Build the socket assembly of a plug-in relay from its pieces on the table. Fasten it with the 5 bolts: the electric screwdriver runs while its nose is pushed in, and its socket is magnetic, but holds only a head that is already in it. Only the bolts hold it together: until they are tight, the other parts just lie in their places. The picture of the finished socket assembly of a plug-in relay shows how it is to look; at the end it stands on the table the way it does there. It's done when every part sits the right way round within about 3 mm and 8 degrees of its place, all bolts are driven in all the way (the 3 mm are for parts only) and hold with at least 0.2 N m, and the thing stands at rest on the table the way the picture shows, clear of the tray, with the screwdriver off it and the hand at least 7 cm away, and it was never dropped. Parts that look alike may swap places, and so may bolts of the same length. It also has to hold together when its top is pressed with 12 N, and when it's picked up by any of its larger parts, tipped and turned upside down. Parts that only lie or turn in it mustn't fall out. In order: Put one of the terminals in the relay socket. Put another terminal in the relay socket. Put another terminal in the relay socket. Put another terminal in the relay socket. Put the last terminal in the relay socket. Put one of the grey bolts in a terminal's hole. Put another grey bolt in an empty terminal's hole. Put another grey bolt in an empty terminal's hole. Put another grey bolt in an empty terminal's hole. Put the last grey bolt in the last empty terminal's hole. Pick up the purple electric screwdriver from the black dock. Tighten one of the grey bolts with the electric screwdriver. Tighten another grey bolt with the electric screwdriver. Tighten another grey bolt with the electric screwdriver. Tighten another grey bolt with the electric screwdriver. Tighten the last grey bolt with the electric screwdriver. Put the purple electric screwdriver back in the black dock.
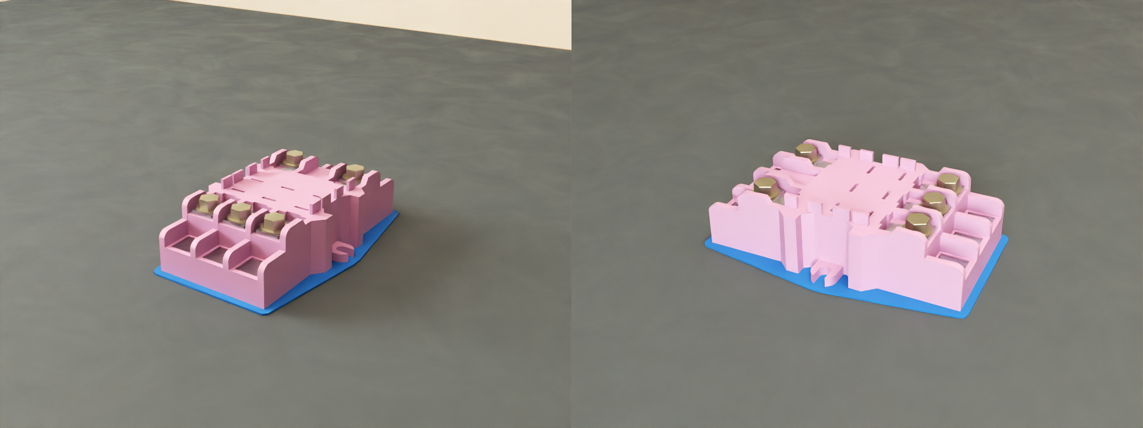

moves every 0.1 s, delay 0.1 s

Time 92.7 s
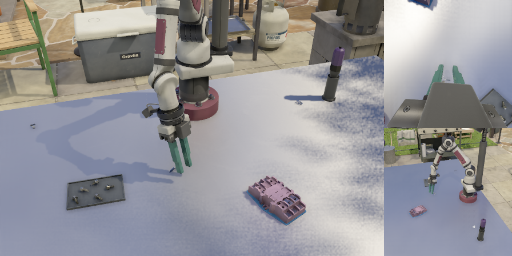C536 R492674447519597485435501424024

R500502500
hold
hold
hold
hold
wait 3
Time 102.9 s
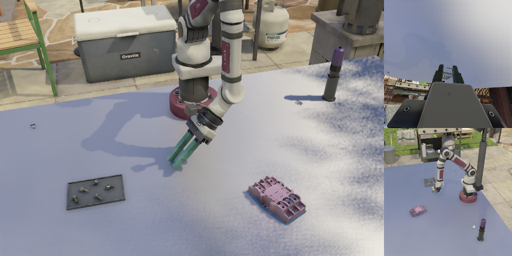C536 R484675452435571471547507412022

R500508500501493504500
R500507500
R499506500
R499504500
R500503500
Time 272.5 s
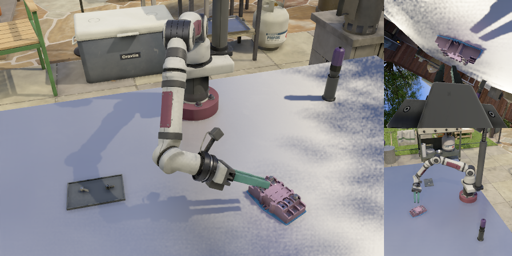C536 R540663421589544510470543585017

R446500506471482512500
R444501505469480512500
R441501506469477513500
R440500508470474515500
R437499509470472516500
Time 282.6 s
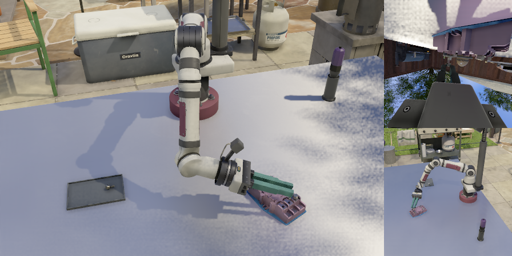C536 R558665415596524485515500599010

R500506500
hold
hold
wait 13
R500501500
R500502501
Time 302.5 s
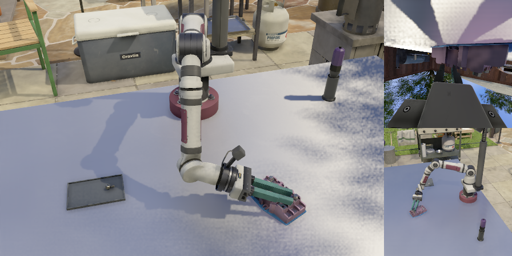C536 R558671416595527485516501599017

R498491501498499501500
R494488501496498502500
R489487502492495505500
R485491503488493507500
R480495504484491509500
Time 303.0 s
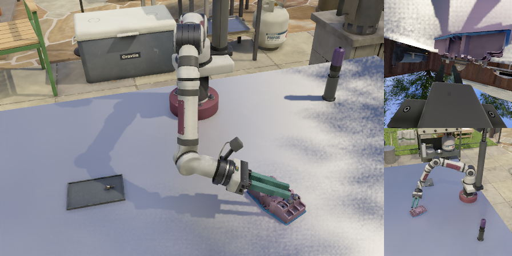C536 R555666416594530487511509599017

R475497505481488510500
R471497505478486512500
R468496506476483514500
R464497507473480515500
R459498507471478516500
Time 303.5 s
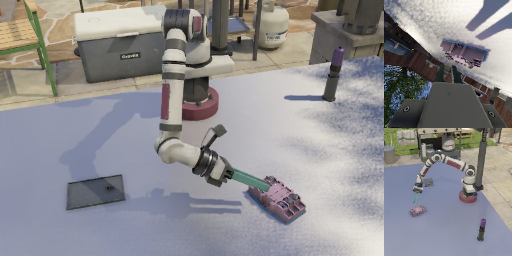C536 R541663419589545494484545588017

R455498507470475517500
R452496506469471517500
R449497506468467518500
R446499507468465518500
R444501508468462519500
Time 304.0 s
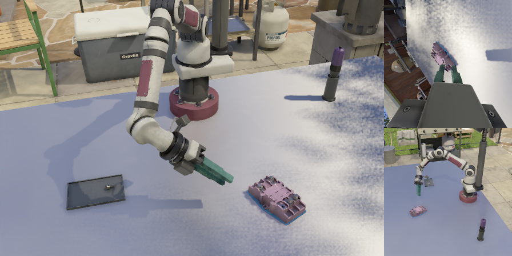C536 R517662422574567503436569534017

R443502509469460519500
R445503509472458519500
R446504508474456519500
R446505507477455519500
R447507506479455519500
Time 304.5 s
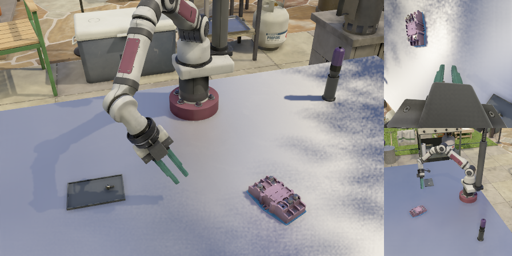C536 R486664427543590506428538441017

R448508507482455518500
R450508509485456518500
R452507509488458517500
R455507508491461516500
R459507507493463515500
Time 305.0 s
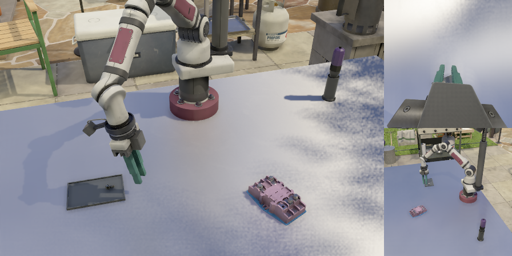C536 R463667430515599502479505402017

R463507507494466515500
R467507506496470513500
R471507505498473512500
R475507504499477510500
R480507503499480509500
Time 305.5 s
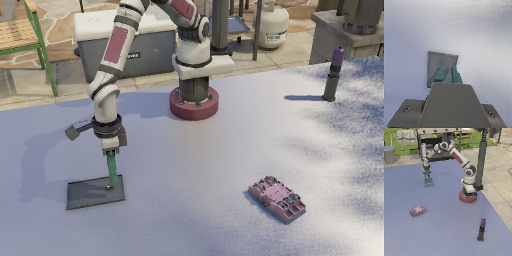C536 R446670433494600497533499406017

R485508502499485507500
R490510502500491505500
R494510502500496502500
R497507501500498501500
R499504500
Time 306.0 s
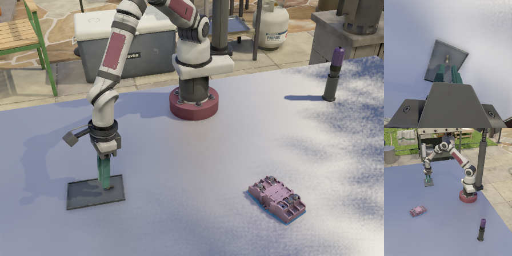C536 R440675434487599494550501414017

hold
R500500500
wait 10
R500501501
R499503501
R499506501
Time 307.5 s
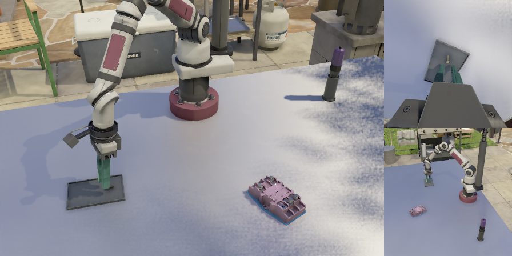C536 R440676434486599494551502414017

R500507501
R500507501
R500507500
R500506500
R500504500500500500493
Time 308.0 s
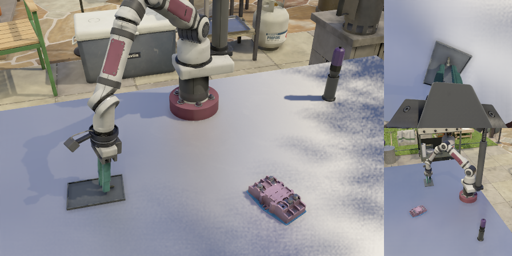C536 R439679434486599494550502414017

R500502500
R500501500500500500493
R500500500500500500495
R500500500500500500496
hold
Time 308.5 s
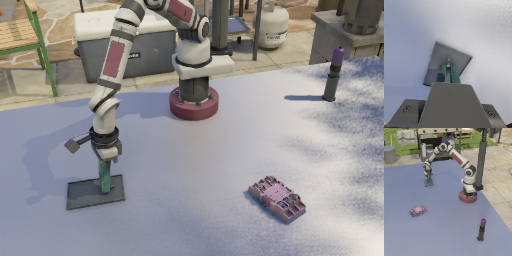C536 R439680434486599494550502414010

R500500500500500500496
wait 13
R500499500
R500495500
R501489500500501500500
R504484499500504499500
R508483497500508497500
R513485496501513494500
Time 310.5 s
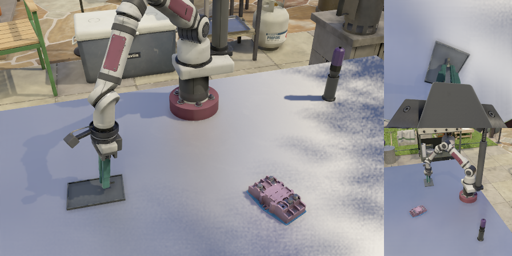C536 R441675434487599494547501412010

R519489496502518492500
R524492496502522490500
R527493495503526489500
R531493495505530488500
R535492494506533487500
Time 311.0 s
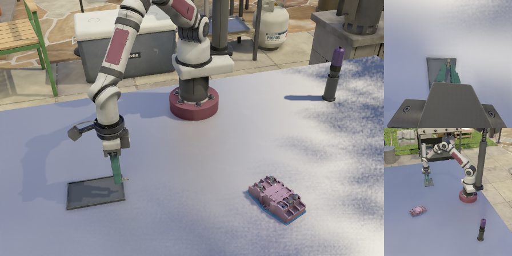C536 R452670432501600500512500401010

R539491492508536486500
R542491491510539484500
R545491492513541483500
R548491491516543483500
R550491490519544482500
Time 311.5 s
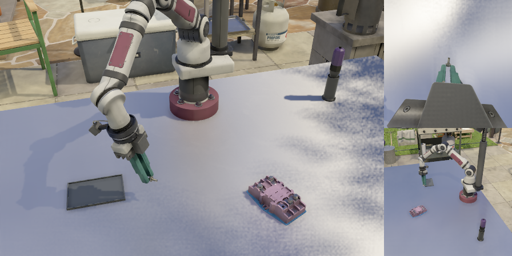C536 R475665428532594509444526421010

R552491488522545481500
R555492488525545481500
R555493488528544481500
R555494490530543480500
R554496490532540480500
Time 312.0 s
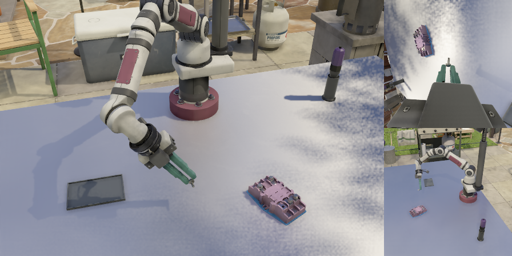C536 R500661423563577510423563490010

R554498491534537480500
R552499490534534480500
R548500490534531480500
R544501490534528480500
R540503491533524481500
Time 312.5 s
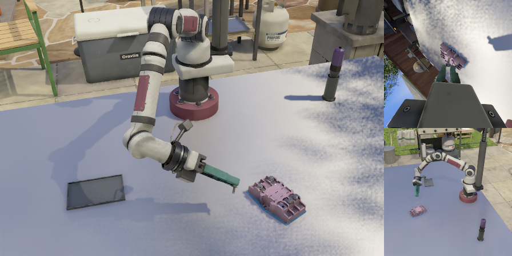C536 R526660418588548502464564568010

R538503493531521482500
R536504493528518483500
R533504493525515485500
R529504494523512486500
R525504495520510488500
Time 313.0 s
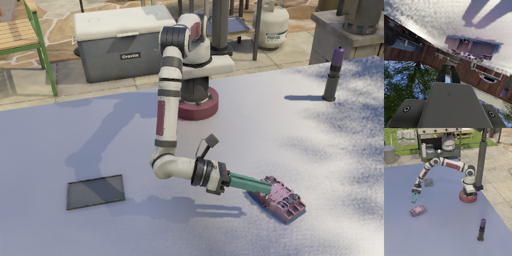C536 R545661414597523491503525597010

R521506496517508489500
R516509497513506492500
R509511499508504495500
R504511500
R502510500
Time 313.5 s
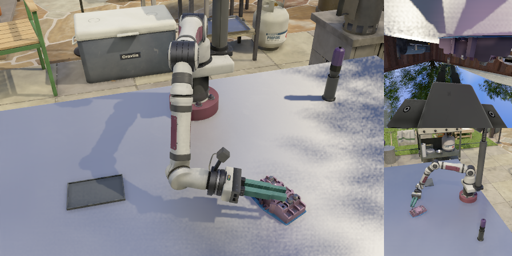C536 R553665413598512484516500599010

R501507500
hold
hold
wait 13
R500500499
hold
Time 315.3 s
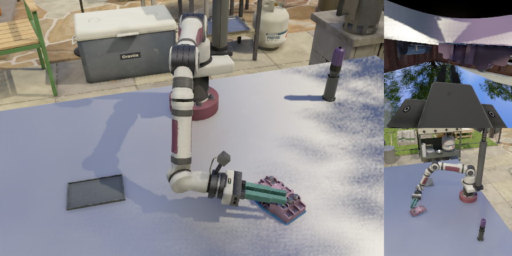C536 R553668413598512484516500599010

R500500499
hold
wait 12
R500500501
hold
hold
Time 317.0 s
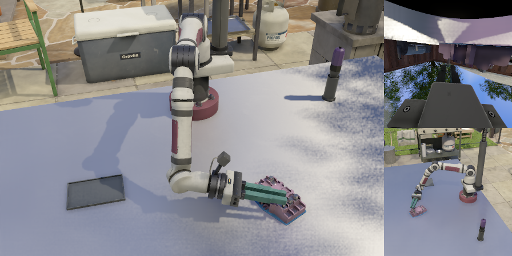C536 R553668412598512484516500599010

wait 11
R500501500499500500500
R500501500498500500500
R500502500
R500502500
R500502500
R500502500
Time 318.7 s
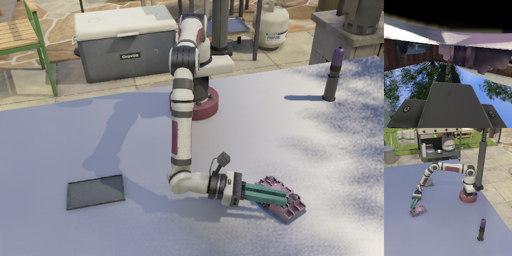C536 R553668413598512484516502599010

R500503500
R500503500
R500503500
R500503500
R500503500
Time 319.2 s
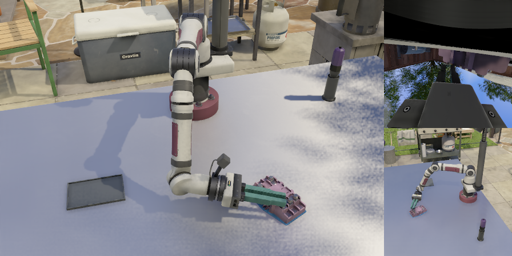C536 R553670412598512484516502599010

R500502500
R500502500
hold
hold
R500500500500500501514
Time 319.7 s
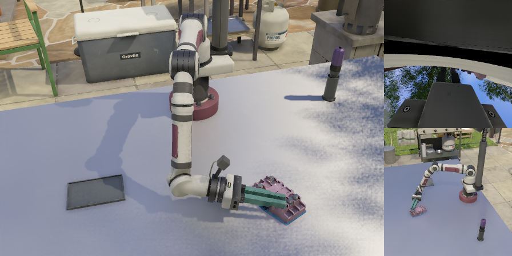C536 R553671413598512484516502599010

R500500500500500501507
hold
hold
hold
hold
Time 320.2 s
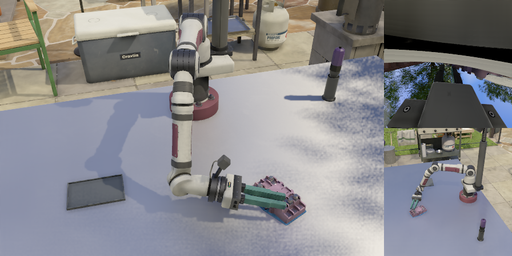C536 R553671413598513484516502599017

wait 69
R500498500
R499494500
R500490501501499500500
R503486505501497500500
R506484510502494501500
R508485515503491502500
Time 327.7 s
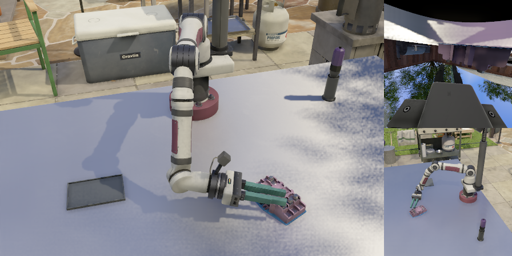C536 R554667413598513486514501599017

R509487520504488503540
R511489524505486504500
R513489527505484505500
R516488530506482507500
R518487534506480508500
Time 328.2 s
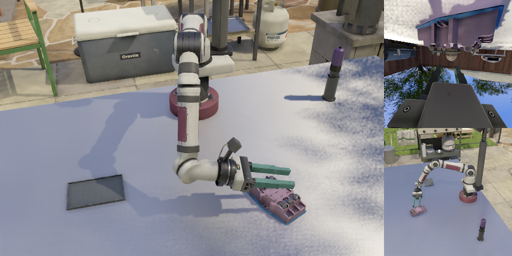C536 R559661424598520507494494600040

R519486537506478510500
R520484540505477511500
R523482543504477514500
R525482546503477515500
R526481549502476517500
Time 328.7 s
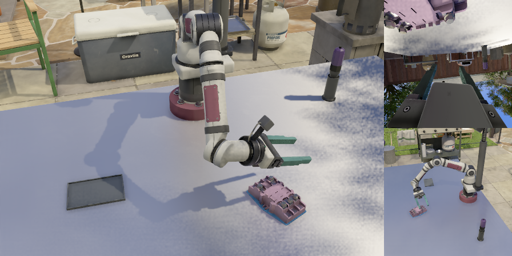C536 R570652445581538545459480589057

R526480552500476518500
R526480555498477520500
R526481557495478520500
R527482559492479519500
R527484559490480518500
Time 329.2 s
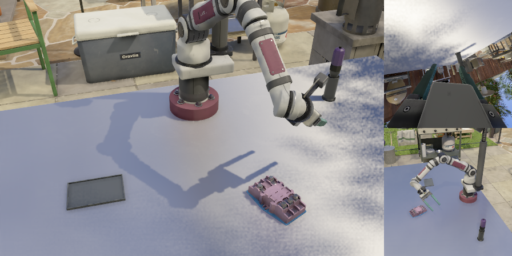C536 R582643469546559567439466572057

R528484559487482518500
R528484559485484516500
R528486558483486513500
R527489555483488510500
R527491552482490507500
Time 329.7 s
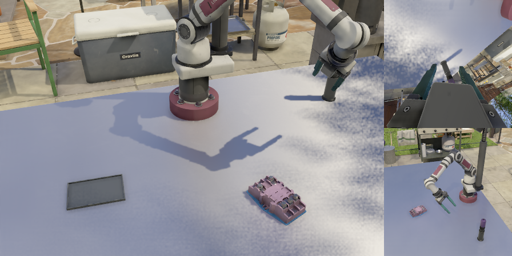C536 R595636499506582556430463561057

R526492549482491505500
R526493547482492502500
R525492546484494500500
R522492544485495498500
R519493540486496497500
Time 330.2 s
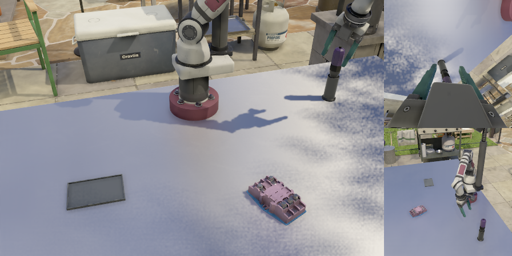C536 R609631526492597524423479560057

R519494536488496496500
R518495532490497495500
R515496528492498495500
R512497524493498495500
R510498521494498495500
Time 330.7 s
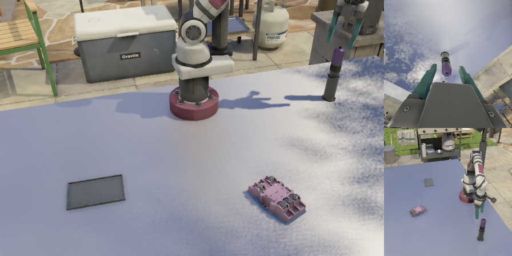C536 R617629542497600505419494558057

R508500516496499496500
R504500508
hold
R500500501500500500500
hold
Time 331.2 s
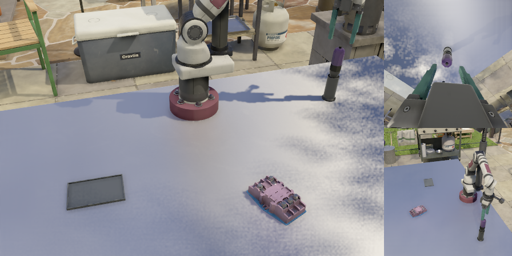C536 R620628548502600499418502557057

R500500500
hold
hold
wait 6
R500505499
R501511498500499500500
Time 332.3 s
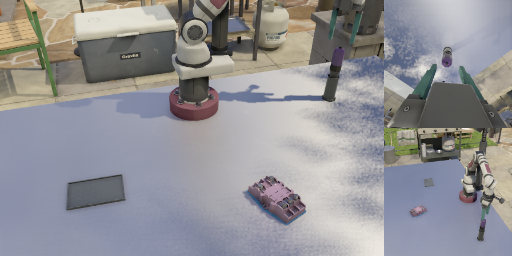C536 R620628548502600499418502557057

R501519497
R500524497500499500500
R500529499
R500532501
R500531502
